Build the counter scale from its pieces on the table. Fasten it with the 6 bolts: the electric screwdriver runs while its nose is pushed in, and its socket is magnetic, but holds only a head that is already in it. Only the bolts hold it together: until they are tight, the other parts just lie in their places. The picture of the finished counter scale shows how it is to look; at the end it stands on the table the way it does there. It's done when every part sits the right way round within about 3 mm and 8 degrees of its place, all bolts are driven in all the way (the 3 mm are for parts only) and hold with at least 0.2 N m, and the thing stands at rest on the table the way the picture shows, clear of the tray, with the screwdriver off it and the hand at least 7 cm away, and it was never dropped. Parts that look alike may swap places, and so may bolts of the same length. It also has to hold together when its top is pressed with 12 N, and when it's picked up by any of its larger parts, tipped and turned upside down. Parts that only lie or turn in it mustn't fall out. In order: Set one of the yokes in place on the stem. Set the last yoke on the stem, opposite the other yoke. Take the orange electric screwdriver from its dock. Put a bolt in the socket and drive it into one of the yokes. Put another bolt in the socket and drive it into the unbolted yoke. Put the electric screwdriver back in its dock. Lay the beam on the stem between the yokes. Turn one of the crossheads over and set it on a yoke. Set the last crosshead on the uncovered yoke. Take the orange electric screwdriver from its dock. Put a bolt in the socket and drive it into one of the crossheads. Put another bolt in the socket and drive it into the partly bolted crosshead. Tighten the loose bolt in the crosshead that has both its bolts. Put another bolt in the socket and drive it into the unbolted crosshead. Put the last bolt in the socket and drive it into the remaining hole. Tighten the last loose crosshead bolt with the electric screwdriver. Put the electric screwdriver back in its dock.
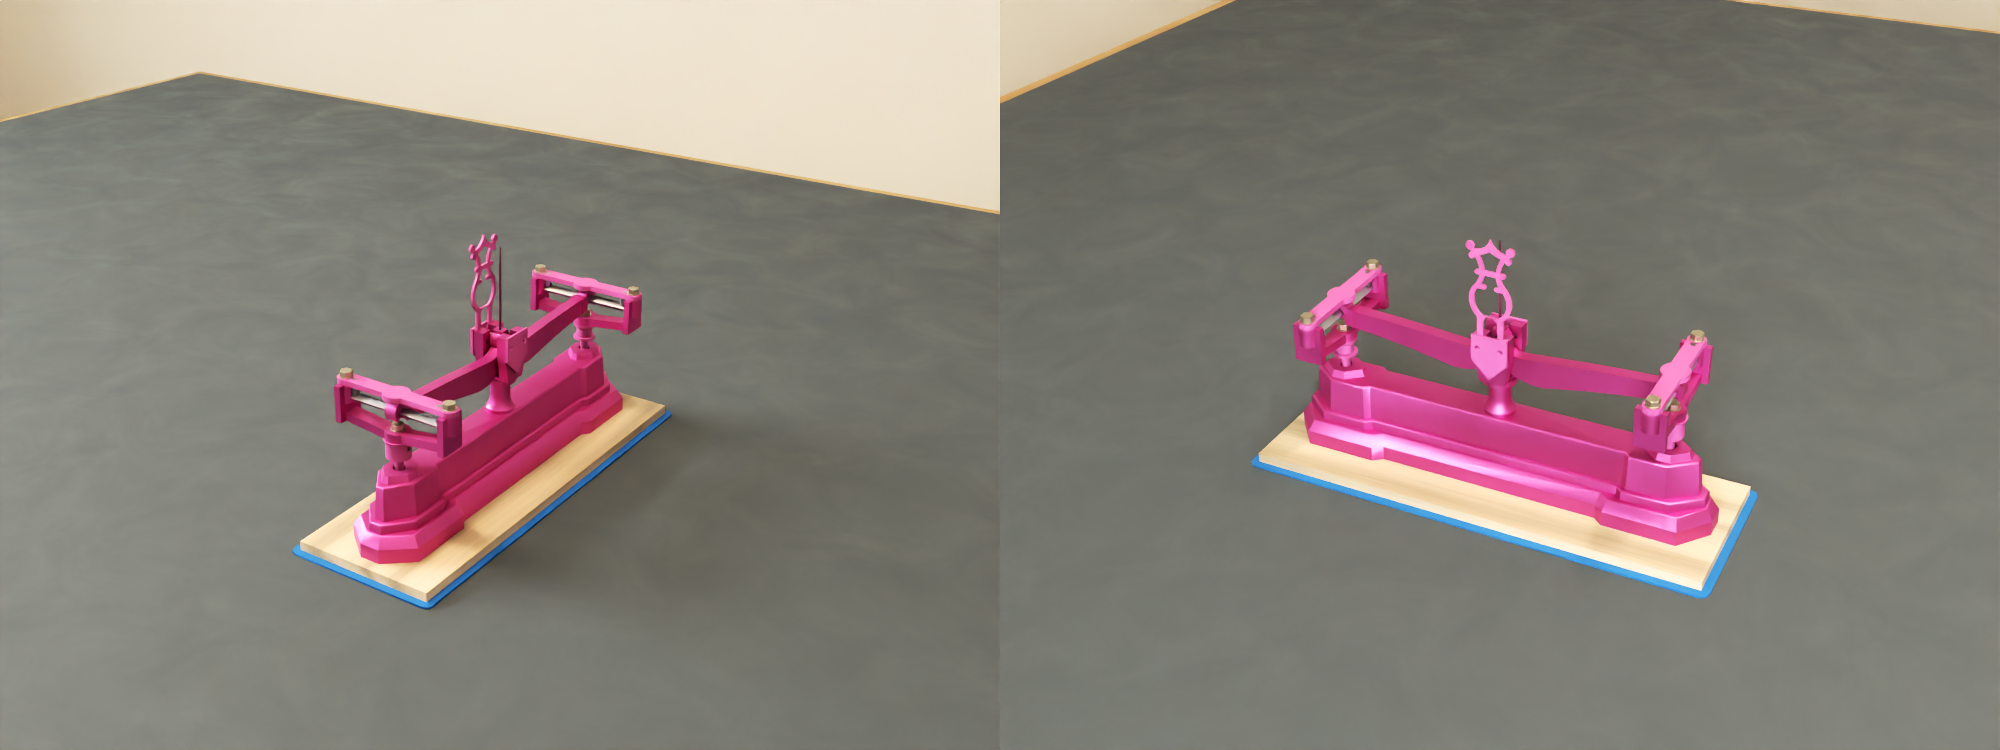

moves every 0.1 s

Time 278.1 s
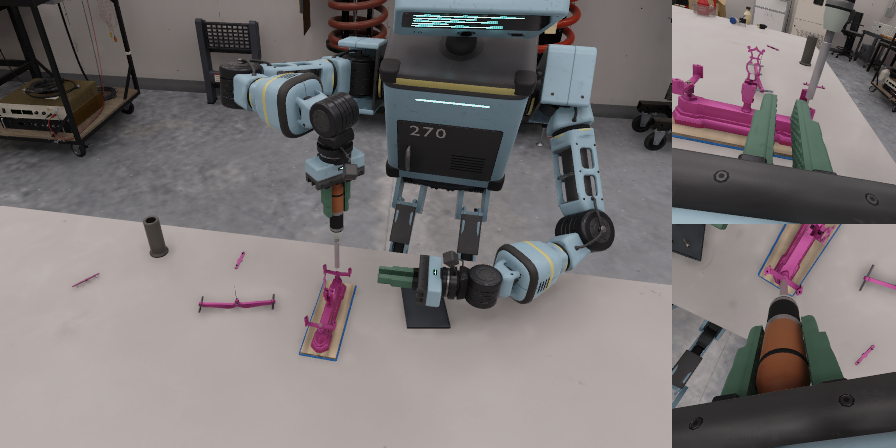C536 R499656472501600499416501446030e446609529 L521686457402500518518501598014e642681486

hold
hold
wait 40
R500500500
R500501499
R500501499
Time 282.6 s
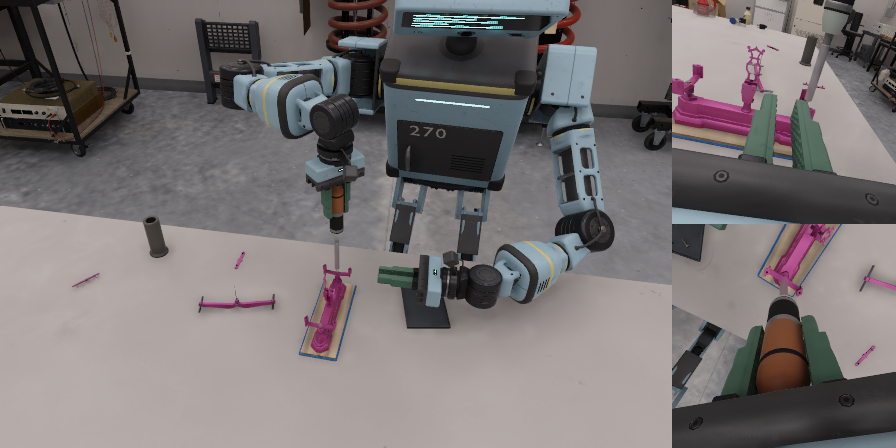C536 R499657472501600499416501446030e446609529 L521686457402500518518501598014e642681486

R500501499
R500500500
R501499502
R501499502
R501499500
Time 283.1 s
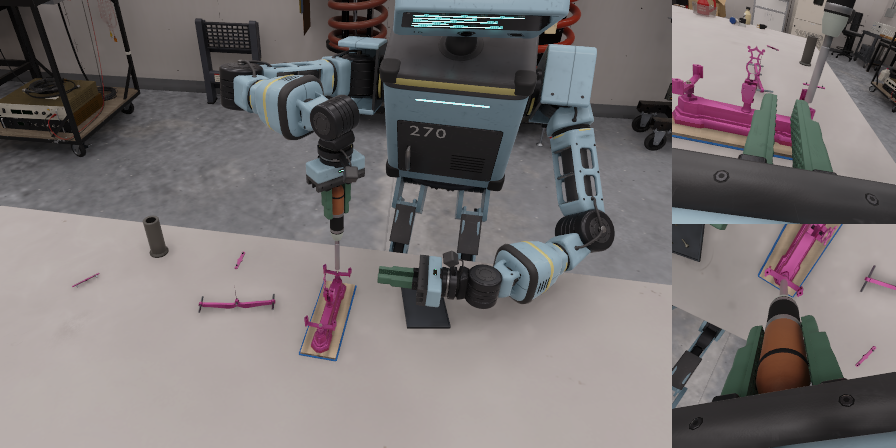C536 R499657472501600499416501446030e446609529 L521686457402500518518501598014e642681486

R500499499
R499500500
R499500500
R500500499
R501499500
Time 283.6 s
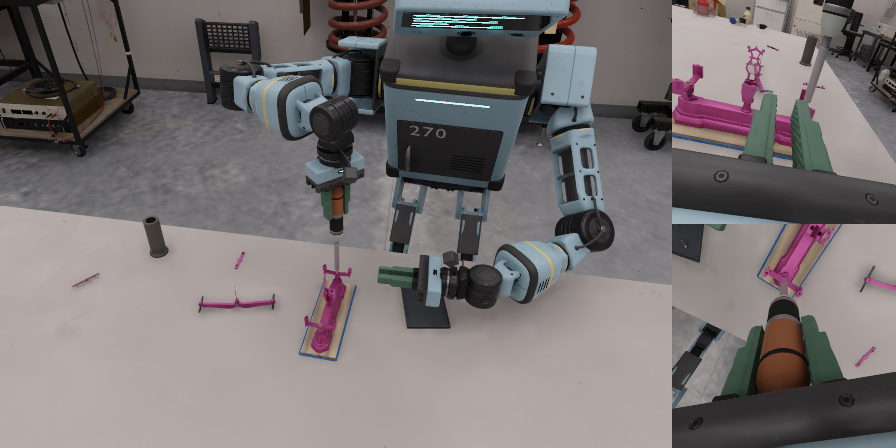C536 R499657472501600499416501446030e446609529 L521686457402500518518501598014e642681486

R500500502
hold
R501499500
R500499499
R499499499
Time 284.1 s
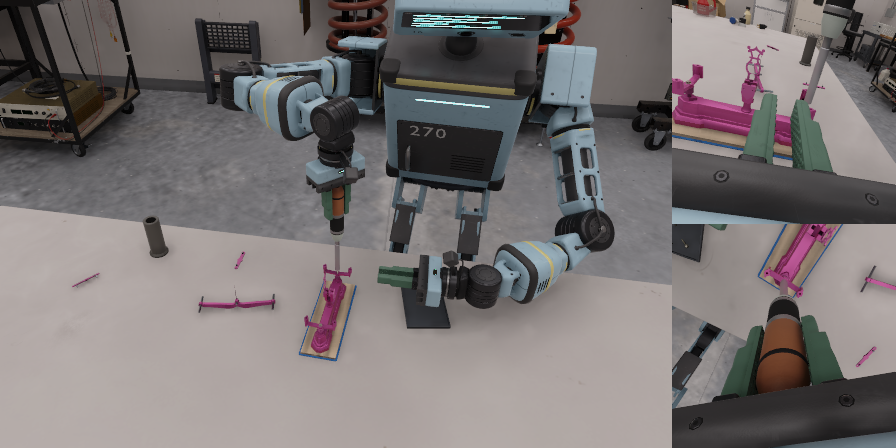C536 R499658472501600499416501446030e446610529 L521686457402500518518501598014e642681486

hold
R500500500
R501501500
R501501500
hold
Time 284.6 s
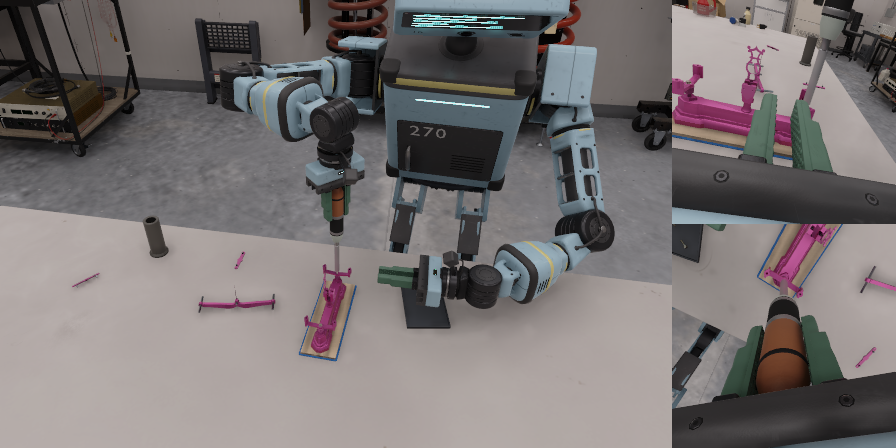C536 R499658472501600499416501446030e446610529 L521686457402500518518501598014e642681486

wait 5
R500500500
R500501500
R500501501
R500500502
R501499501
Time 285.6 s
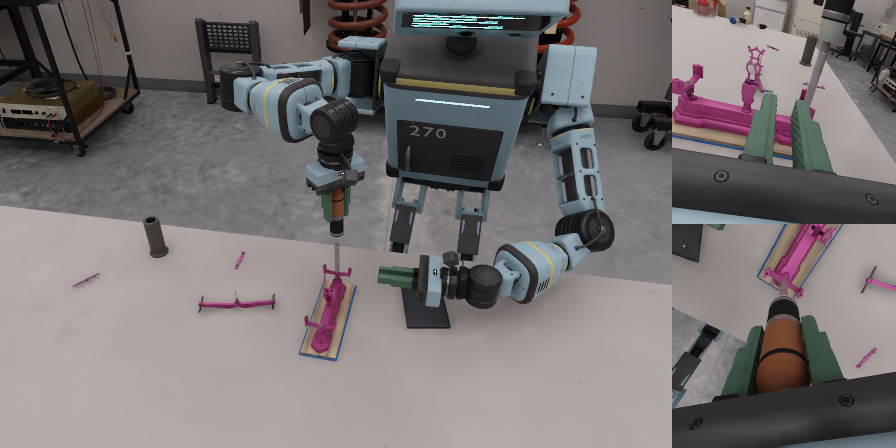C536 R499659472501600499416501446030e446610529 L521686457402500518518501598014e642681486

R501499500
hold
R498500500e500497501
R499500500
R500500499
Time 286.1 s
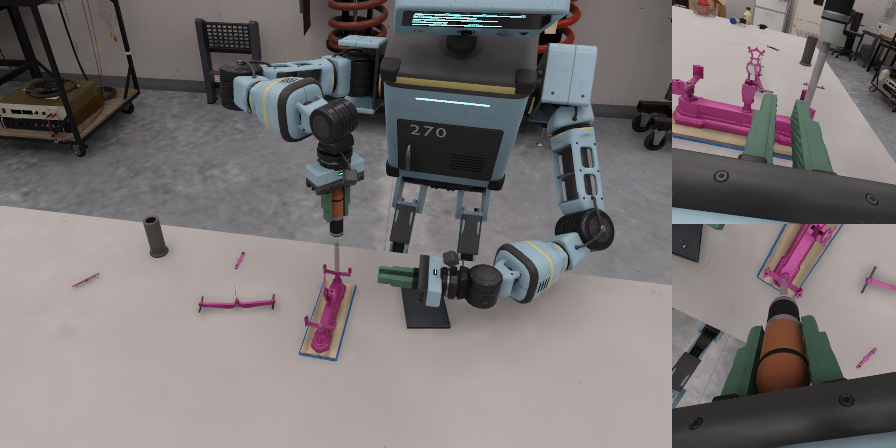C536 R499659472502600499416501446030e446609529 L521686457402500518518501598014e642680486

R501500500
R500500501
hold
R500500500
hold
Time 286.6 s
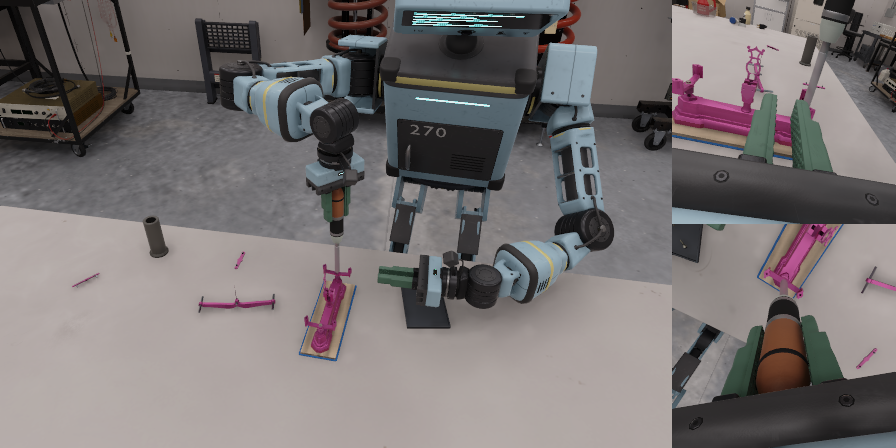C536 R499659472502600499416501446030e446609529 L521686457402500518518501598014e642680486

R499500499
hold
R500501500
R501502501
R501504500
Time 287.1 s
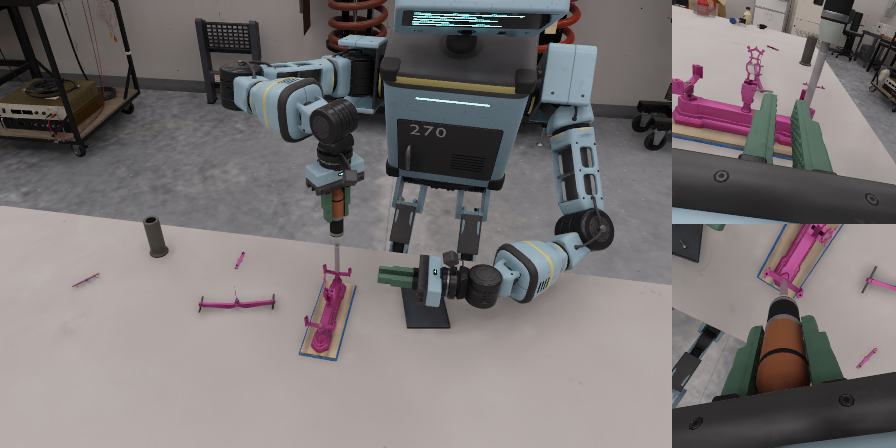C536 R499659472501600499416501446030e446610529 L521686457402500518518501598014e642680486

R500506500
R500507500
R500506500
R500506500
R499506500
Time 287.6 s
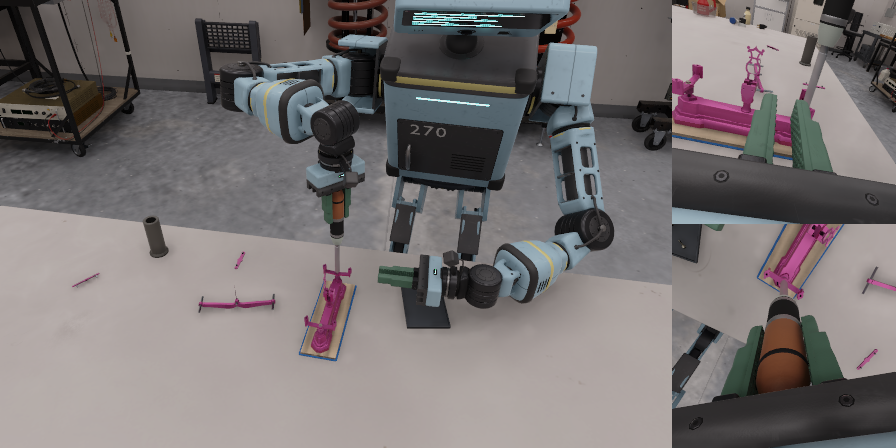C536 R499660472501600499416501446030e446610529 L522686457402500518518501598014e642680486

hold
R500507500
R500507500
hold
R499508500
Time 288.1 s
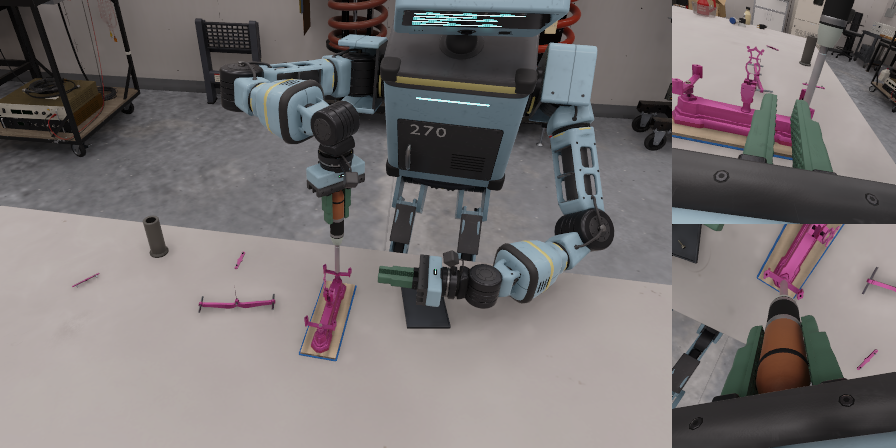C536 R499660472501600499416500446030e446610529 L522686457402500518518501598014e642680486

hold
hold
R500508500
hold
R500508500
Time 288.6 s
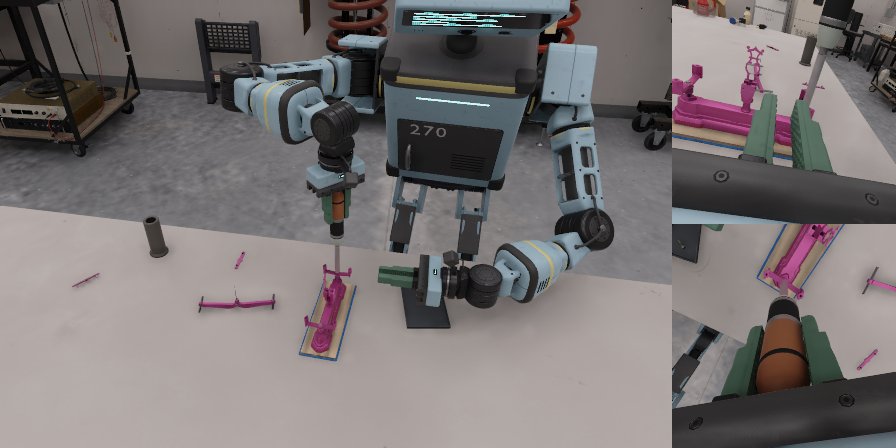C536 R499660472501600499416500446030e446610529 L522686457402500518518501598014e642680486

hold
hold
hold
hold
hold
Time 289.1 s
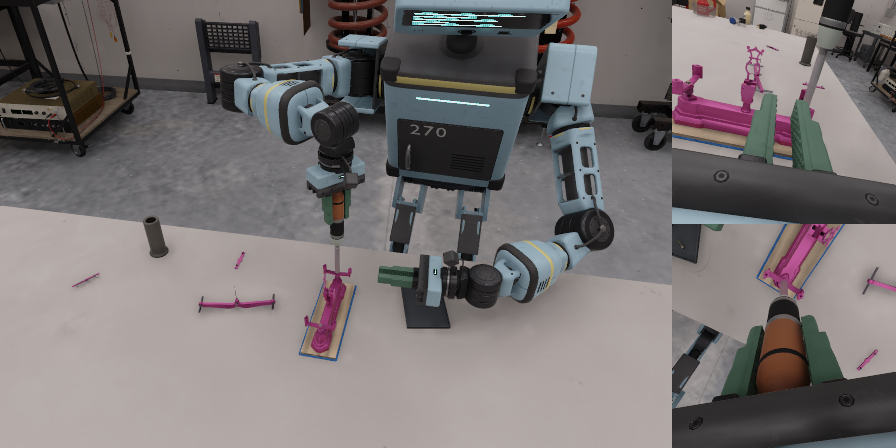C536 R499661472501600499416500446030e446610529 L522686457402500518518501598014e642680486

hold
hold
hold
hold
hold
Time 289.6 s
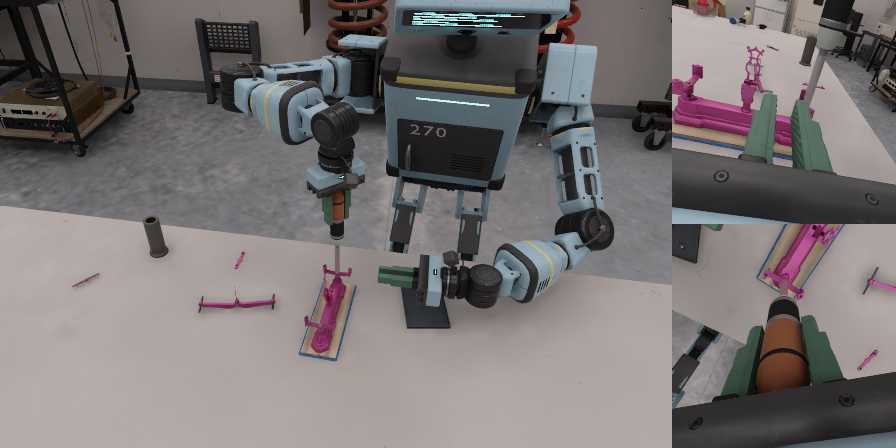C536 R499661472501600499416500446030e446610529 L522686457402500518518501598014e642680486

hold
hold
hold
hold
hold
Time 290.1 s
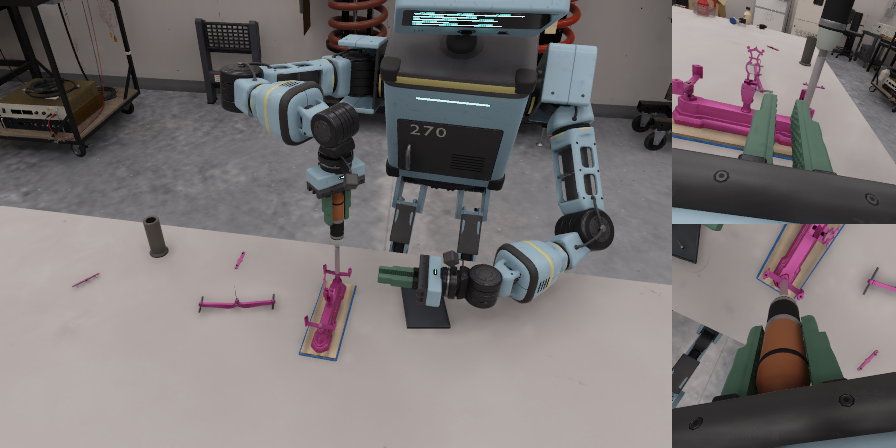C536 R499661472501600499416500446030e446611529 L522686457402500518518501598014e642680486

hold
hold
hold
hold
hold
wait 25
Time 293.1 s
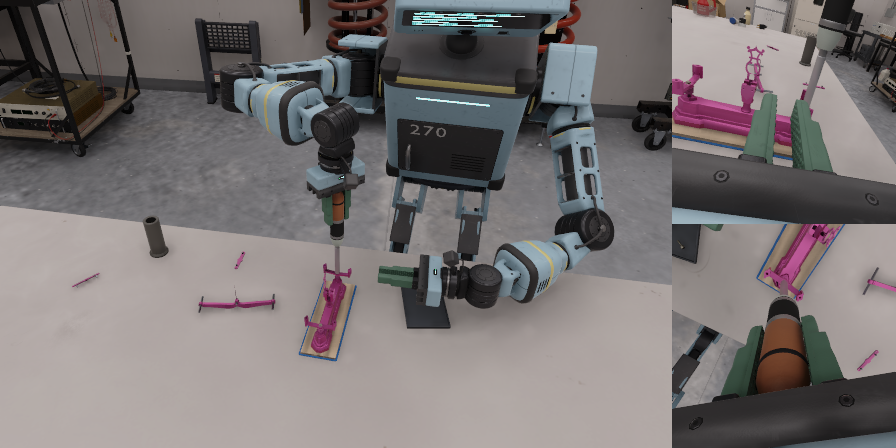C536 R499661472501600499416500446030e446611529 L522686457402500518518501598014e642680486

hold
hold
hold
hold
hold
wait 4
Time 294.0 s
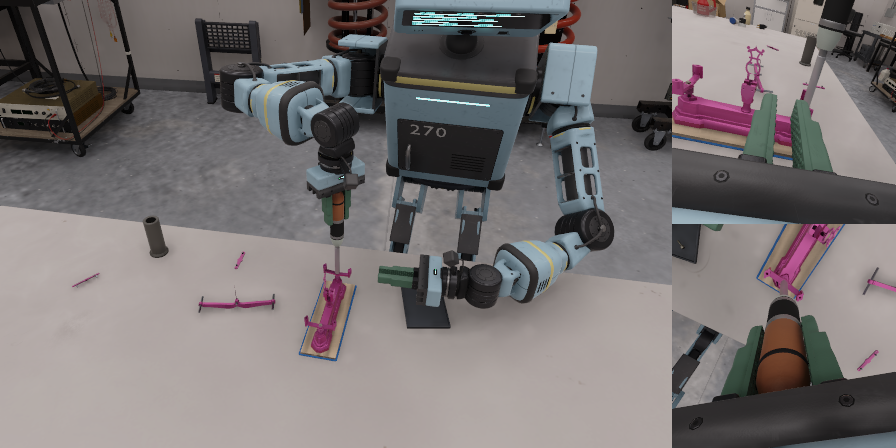C536 R499661472501600499416500446030e446611529 L522686457402500518518501598014e642680486

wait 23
L500496500
R500503500 L499491500e504495492
R500500500 L499482499
R499497500 L500474499
R499493500 L500467499
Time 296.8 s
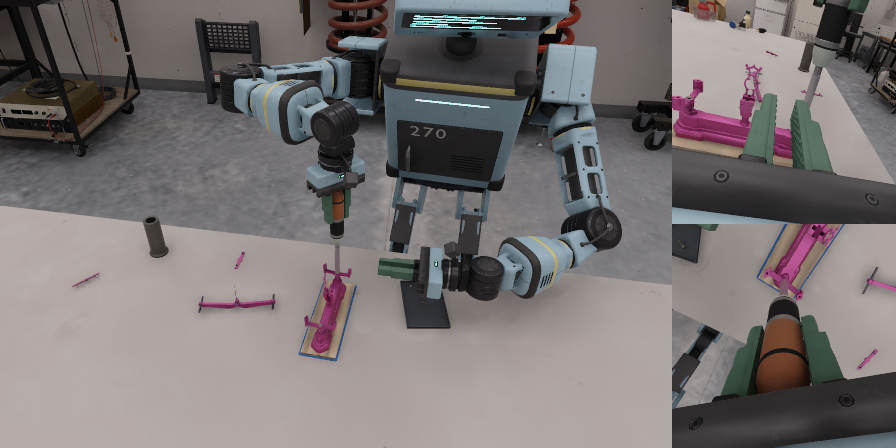C536 R499660472501600499416501446030e446611529 L521678457402500518518501598014e644677482

R500488500e501492501 L500468500
R500478500 L501472500e505484489
R501474500e503486500 L501480501
R501474501 L500495501e503498494
R501466499e504481500 L500492499
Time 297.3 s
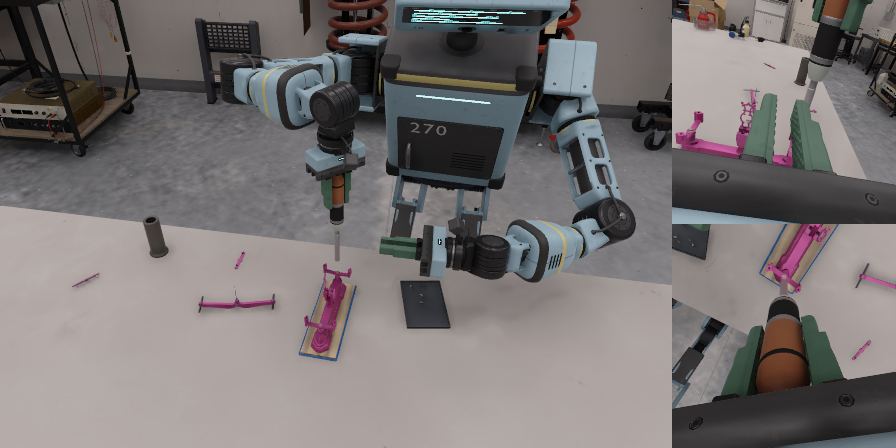C536 R499648472502600498416500446030e447605529 L521665457402500518518502598014e646669478

R500479501 Le501505498
R501477499e503486501
R499493501
L500497499500500500500
R500502501
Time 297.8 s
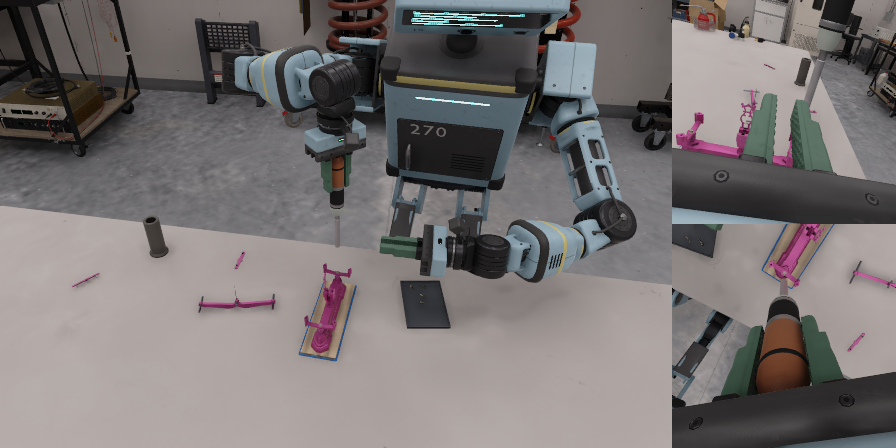C536 R499641472501600499416501446030e448601529 L521666457402500518518501598014e647669477

hold
L500501500
hold
B501496498
B502489493
B502482488
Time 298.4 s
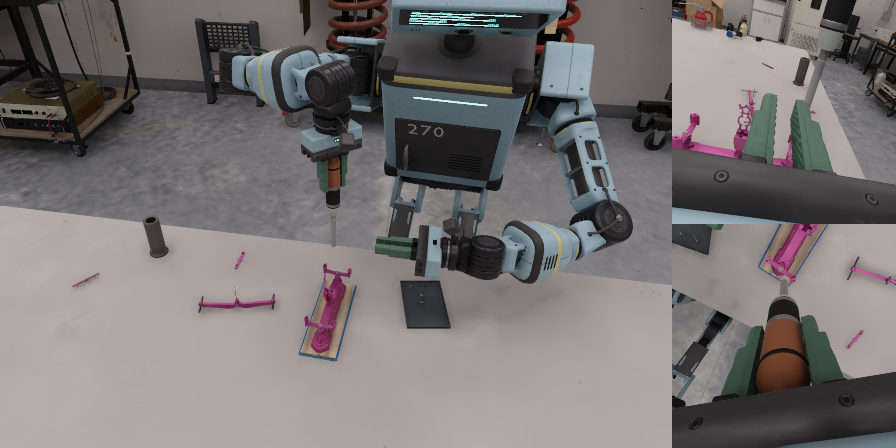C536 R495641473501600499415501447030e446601530 L517666458402500519519500598014e644669477

B503476484
B504471482
B504468480
B504467479
B504468479
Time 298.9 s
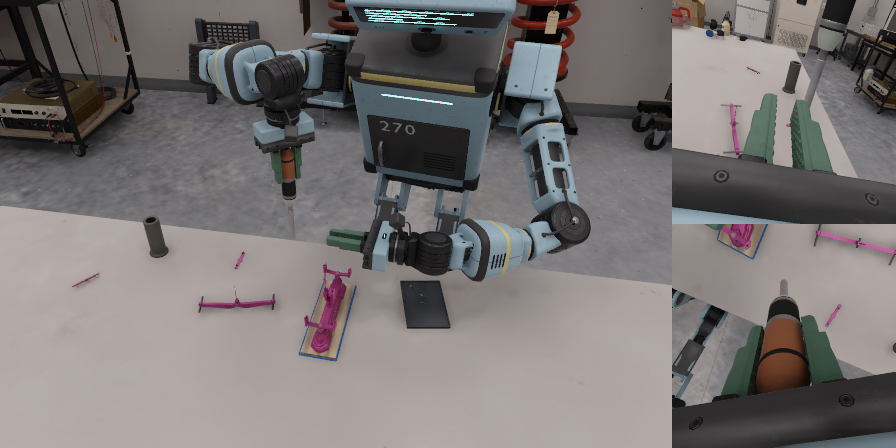C536 R471641482501600499412501453030e427601542 L492666466404500527527500596014e621669475

B504471481
B504475484
B503480487
B502487491
hold
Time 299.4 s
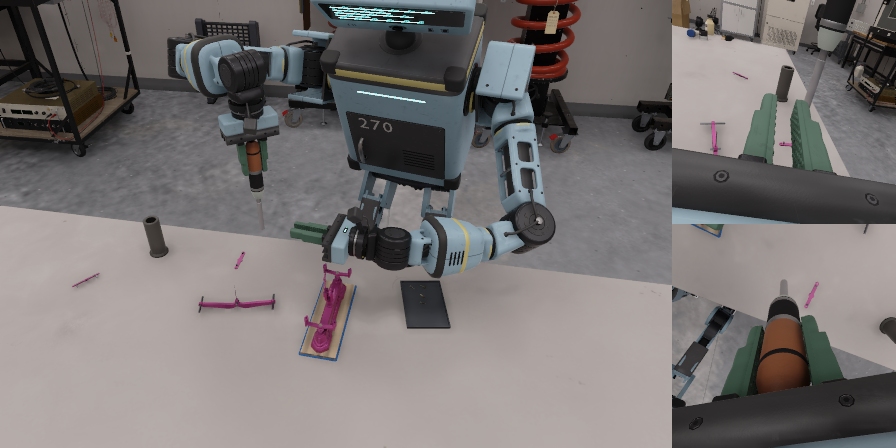C536 R455641490502600499409501458030e413601553 L475666472405501531531500595014e603669475

hold
hold
hold
hold
hold
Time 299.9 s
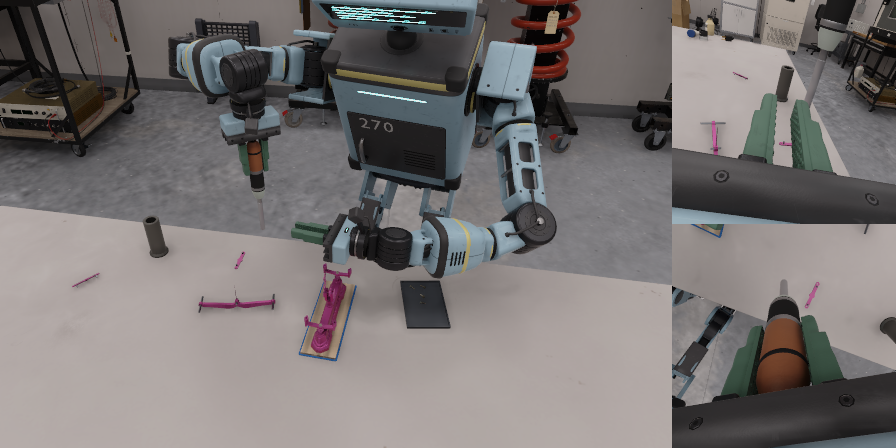C536 R456641489501600499409501458030e413601552 L476666471405501531531500595014e603669475

hold
hold
hold
hold
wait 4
L500500500499500500528
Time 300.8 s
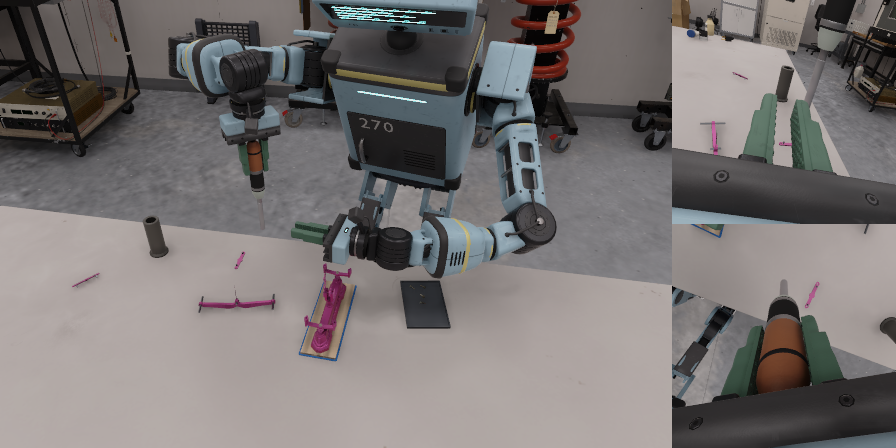C536 R456641489501600499409501458030e413601553 L476666471405500531531500595014e603669475

L501501500494500500500
L501502500487500500500
L502503501478501501500
L503504501470503501500
L505506501462504501500
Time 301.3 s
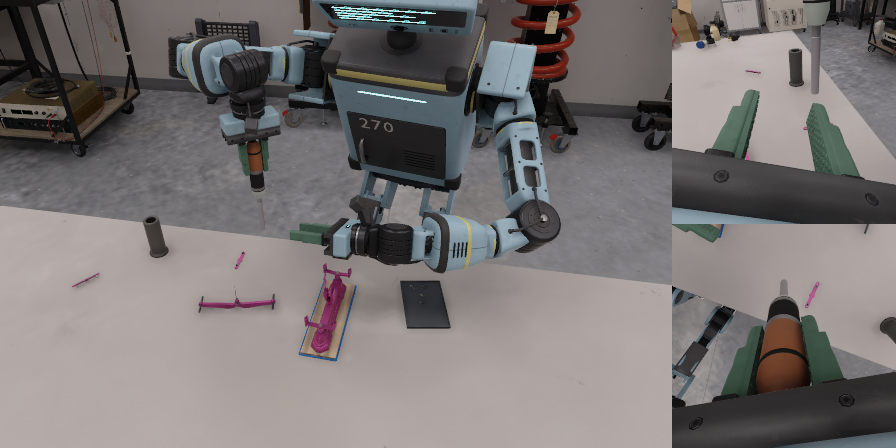C536 R456641489501600499409501458030e413601552 L477668472406511532533537587042e604667473

L505507501456506501500
L505507501455509501500e503481489
L505506501455511501500
L506506501456513501500
L506507501457514501500
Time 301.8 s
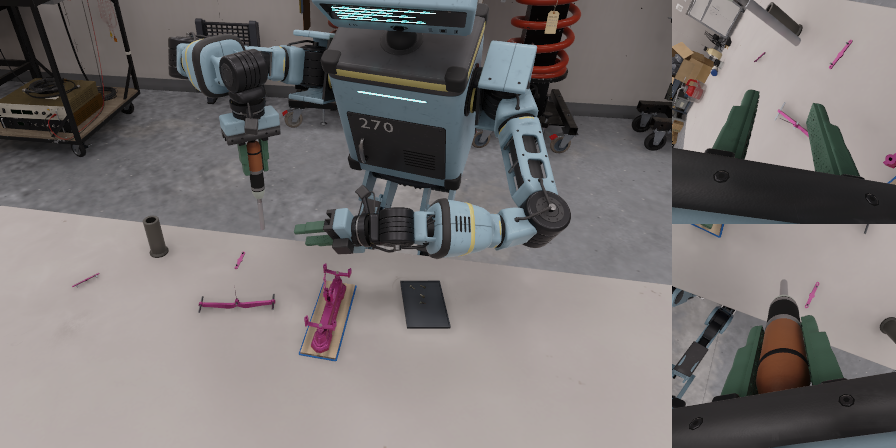C536 R456641489501600499409501458030e413601552 L480672472411535530542588523042e605658468

L506507500457516500500e498483492
L505506500458519500500
L505506501459521500500
L506507501460522499500e495484493
L506506501461524499500
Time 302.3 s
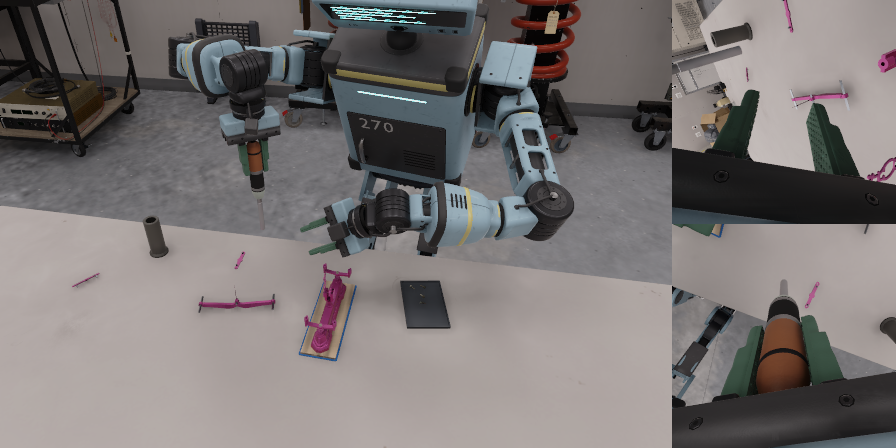C536 R456641489501600499409501458030e413601552 L483675472422556526533573440042e604650464

L506505501462526499500
L506506501463528498500
L507506500464529498500e492482495
L507506500466531498500
L507505500468533497500
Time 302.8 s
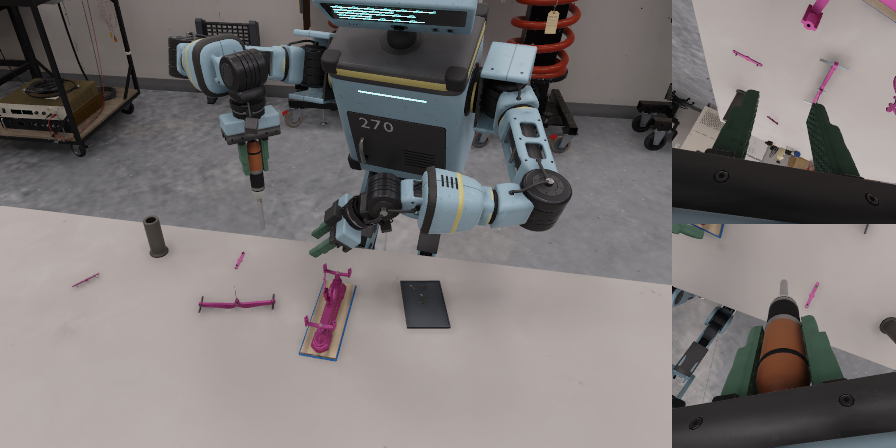C536 R456641489501600499409501458030e413601553 L487678472436574521487516402042e600642462

L507506500469534496500
L507506500470535496500
L507505501472537496500e487483497
L507506501474538495500
L507505500476538494500
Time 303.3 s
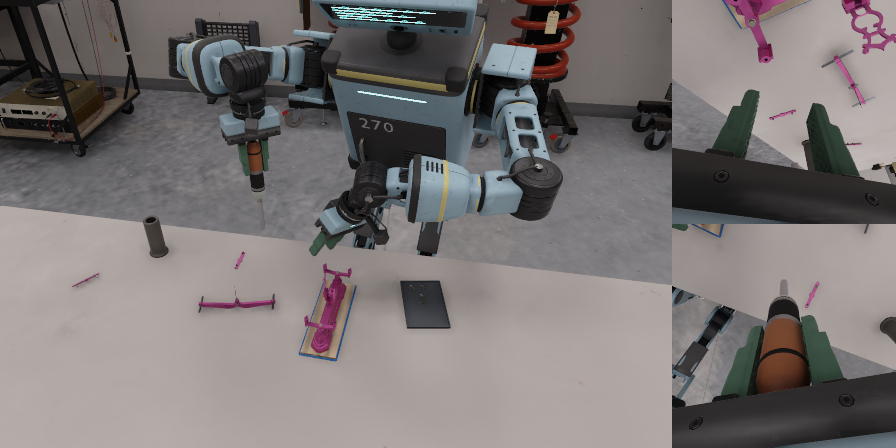C536 R456641489501600499409501458030e413601552 L491682472455588515427474436042e593634460

L508505500477539494500
L508504500479541494500e486485500
L507504501481542493500
L507504500483542492500
L508505500485543491500
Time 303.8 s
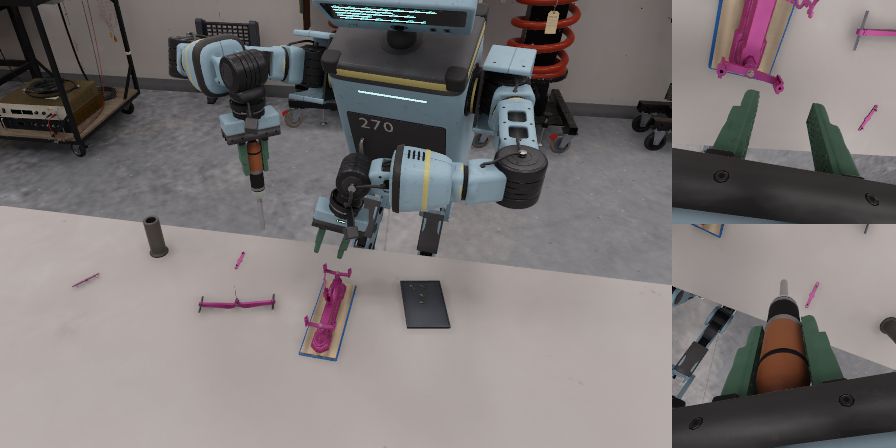C536 R456641489501600499409501458030e413601553 L495684472477597508404476516042e585627461

L508504500487544491500e483489503
L507504500489543491500
L506506500492539491500
L506510501494533492500
L504510500496525494500
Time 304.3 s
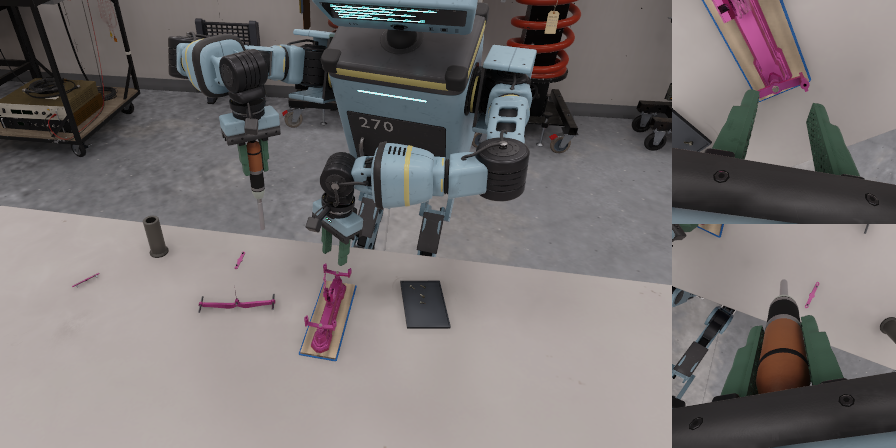C536 R456641489501600499409501458030e413601553 L498688472496600501437496578042e577624463

L503510500498516496500
L502509500499508498500
L500507500
hold
hold
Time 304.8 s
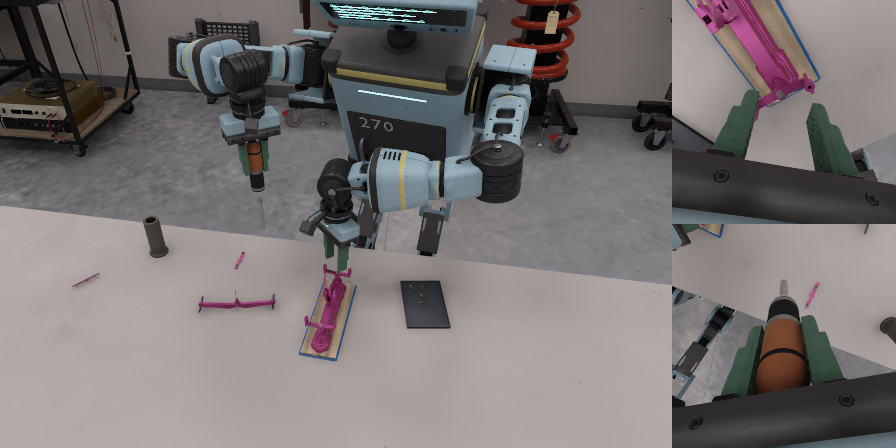C536 R456641489501600499409501458030e413601553 L498691472499600500446499584042e575626463

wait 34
L501501500
L501503500500500499500
L501505500e498499500
L501507500
L501509499
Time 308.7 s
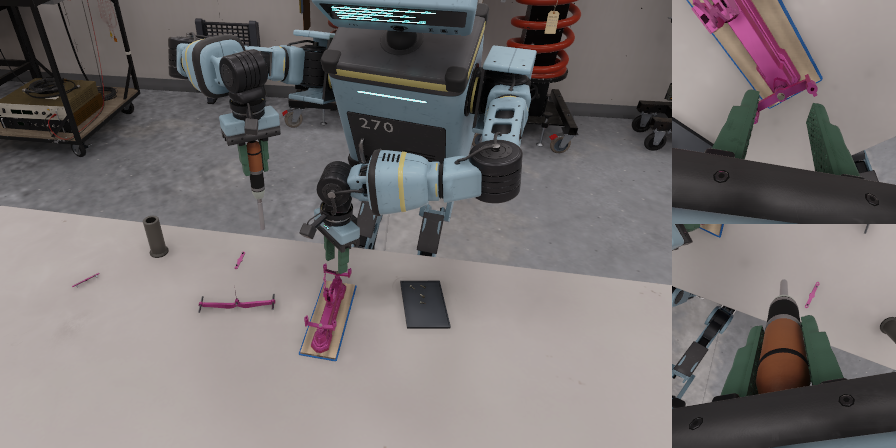C536 R456641489501600499409501458030e413602552 L499693472500600500446500584042e575626463

L501509499500500499500
L501509499500499499500
L501506500500497499500
L501503500500495500500
L500501500500494500500
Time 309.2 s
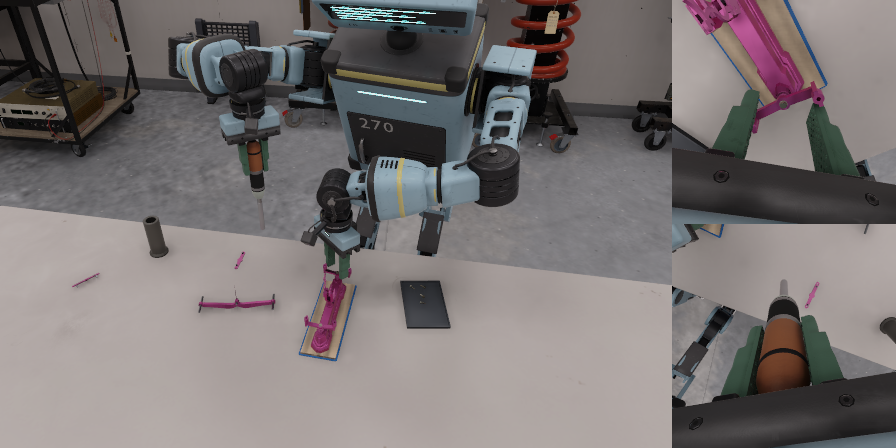C536 R456641489501600499409501458030e413601552 L499697472501600500442500582042e575628463

L500500500500494500500
L500500500500494500500
L501500500500494500500
L501500500500494500500
L500500500500495500500
